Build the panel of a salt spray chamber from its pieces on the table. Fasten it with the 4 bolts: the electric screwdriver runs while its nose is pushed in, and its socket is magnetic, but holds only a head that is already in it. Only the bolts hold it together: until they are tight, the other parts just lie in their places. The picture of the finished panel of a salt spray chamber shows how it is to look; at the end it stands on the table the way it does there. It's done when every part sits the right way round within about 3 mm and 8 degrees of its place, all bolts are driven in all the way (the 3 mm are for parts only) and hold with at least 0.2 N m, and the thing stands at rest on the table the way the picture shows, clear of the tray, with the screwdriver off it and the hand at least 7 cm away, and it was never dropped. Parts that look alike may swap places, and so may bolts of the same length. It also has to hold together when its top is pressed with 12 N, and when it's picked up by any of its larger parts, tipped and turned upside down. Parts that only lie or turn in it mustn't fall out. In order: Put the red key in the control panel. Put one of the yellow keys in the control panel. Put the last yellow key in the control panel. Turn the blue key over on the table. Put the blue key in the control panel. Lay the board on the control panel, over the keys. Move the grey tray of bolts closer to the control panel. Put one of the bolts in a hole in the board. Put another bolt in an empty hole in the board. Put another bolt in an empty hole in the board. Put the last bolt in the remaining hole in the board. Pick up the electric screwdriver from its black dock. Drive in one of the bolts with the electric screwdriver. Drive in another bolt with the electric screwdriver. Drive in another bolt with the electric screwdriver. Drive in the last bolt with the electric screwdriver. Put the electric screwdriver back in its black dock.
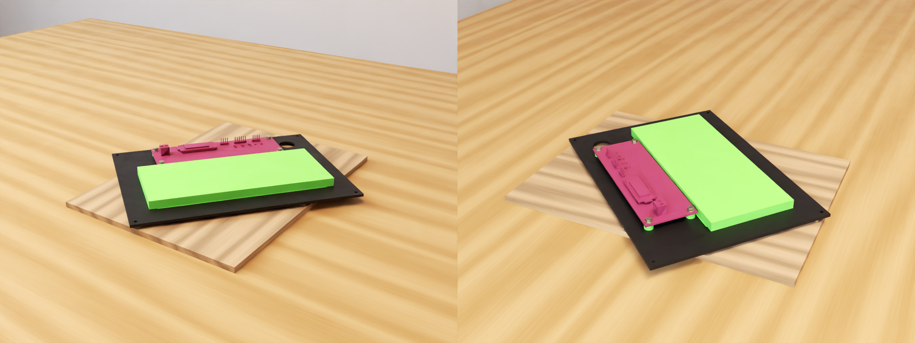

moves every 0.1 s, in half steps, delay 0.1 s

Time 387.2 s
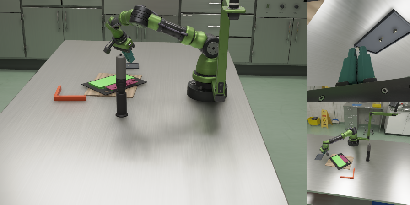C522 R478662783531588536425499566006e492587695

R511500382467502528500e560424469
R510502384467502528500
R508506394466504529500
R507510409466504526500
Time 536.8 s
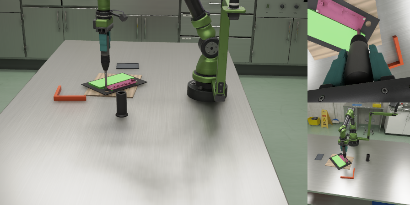C522 R453629715500600500481500402037e528551705

hold
hold
hold
hold
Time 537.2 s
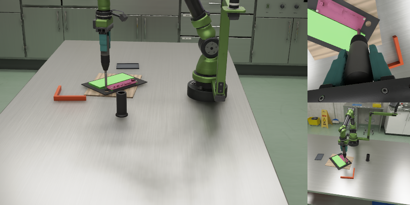C522 R453629715500600500481500402037e528551705

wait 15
R505500502498500505500
R513498507496500509500
R520500512492500515500
R526502516490500519500
R532504517489500522500
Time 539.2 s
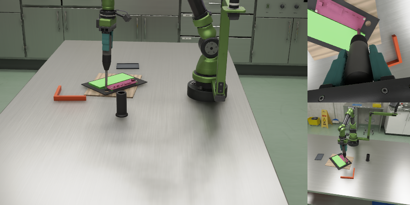C522 R456629716493600496481495402037e533548706

R534506518487500523500
R535508520487500523500
R534510518488500520500
R531510516490500519500
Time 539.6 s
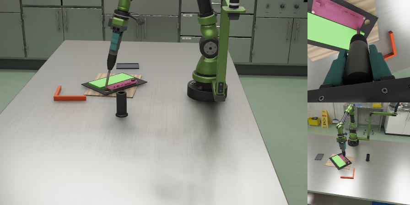C522 R462630720477597488482484403037e546545708

R527508513490500516500
R519506510494500510500
R513502507497500506500
R506498503
